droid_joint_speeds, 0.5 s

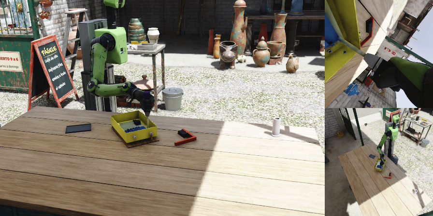R joints 20 43 81 -31 -51, 637 -572 956, 45 -88 -13, 88 46 -12, 0, tips 36 63 103, 20 35 71, 5 34 70, -9 30 66. Torso joints 645. Base. Camera 1462 -1962 1590, -43 82 -37, 89 45 -3

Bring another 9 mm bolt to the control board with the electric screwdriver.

[0.00, 0.00, 0.00, 0.00, 0.00, 1.00, 0.000, 0.000, 0.000, 0.000, 0.000, 0.000, 0.000, 0.000, 0.000, 0.000, 0.000, 0.000, 0.000, 0.000, 0.000, 0.000]
